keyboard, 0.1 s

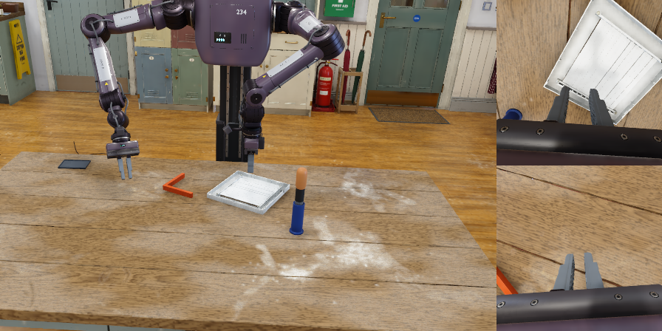R -408 755 1504, 21 82 -53, -93 0 -37, 14. L 35 716 1531, 1 100 0, 3 0 100, 28. Base. Camera 862, 2 42 91, 100 -4 0

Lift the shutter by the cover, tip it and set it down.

L> a21 f8 s1 e5 x4
